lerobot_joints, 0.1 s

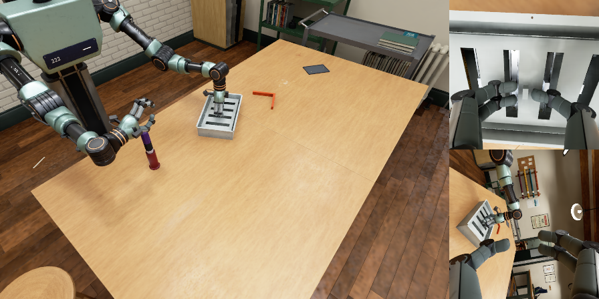R joints 57 -2 35 91 -98 -81, 636 16 313, -16 99 3, 13 -1 99, 40, tips 0 -29 129, 12 28 131, -12 28 131. L joints 39 20 57 17 -96 -70, 603 408 40, 3 -3 -100, -50 86 -4, 20, tips 0 19 130, 12 -18 131, -12 -18 131. Torso joints 691. Base. Camera 1318 -374 877, -46 52 -72, 76 65 -1
{"right_j1.pos": 56.5, "right_j2.pos": -2.1, "right_j3.pos": 35.3, "right_j4.pos": 90.9, "right_j5.pos": -97.6, "right_j6.pos": -80.6, "right_grip.pos": 32, "right_thumb_x.pos": 0.0, "right_thumb_y.pos": -29.2, "right_thumb_z.pos": 129.2, "right_index_x.pos": 11.5, "right_index_y.pos": 27.8, "right_index_z.pos": 130.6, "right_middle_x.pos": -11.5, "right_middle_y.pos": 28.1, "right_middle_z.pos": 130.7, "left_j1.pos": 38.9, "left_j2.pos": 19.8, "left_j3.pos": 57.2, "left_j4.pos": 17.0, "left_j5.pos": -96.2, "left_j6.pos": -70.1, "left_grip.pos": 15, "left_thumb_x.pos": 0.0, "left_thumb_y.pos": 18.9, "left_thumb_z.pos": 129.6, "left_index_x.pos": 11.5, "left_index_y.pos": -17.7, "left_index_z.pos": 130.6, "left_middle_x.pos": -11.5, "left_middle_y.pos": -17.7, "left_middle_z.pos": 131.0, "t1.pos": 690.6, "forward.pos": 0.0, "left.pos": 0.0, "turn_left.pos": 0.0}

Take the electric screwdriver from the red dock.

{"right_j1.pos": 56.5, "right_j2.pos": -2.1, "right_j3.pos": 35.3, "right_j4.pos": 90.9, "right_j5.pos": -97.6, "right_j6.pos": -80.6, "right_grip.pos": 32, "right_thumb_x.pos": 0.0, "right_thumb_y.pos": -29.2, "right_thumb_z.pos": 129.1, "right_index_x.pos": 11.5, "right_index_y.pos": 27.9, "right_index_z.pos": 130.5, "right_middle_x.pos": -11.5, "right_middle_y.pos": 28.2, "right_middle_z.pos": 130.6, "left_j1.pos": 38.8, "left_j2.pos": 19.8, "left_j3.pos": 57.8, "left_j4.pos": 17.0, "left_j5.pos": -96.7, "left_j6.pos": -69.9, "left_grip.pos": 16, "left_thumb_x.pos": 0.0, "left_thumb_y.pos": 19.2, "left_thumb_z.pos": 129.6, "left_index_x.pos": 11.5, "left_index_y.pos": -17.8, "left_index_z.pos": 130.5, "left_middle_x.pos": -11.5, "left_middle_y.pos": -17.0, "left_middle_z.pos": 130.8, "t1.pos": 690.6, "forward.pos": 0.0, "left.pos": 0.0, "turn_left.pos": 0.0}
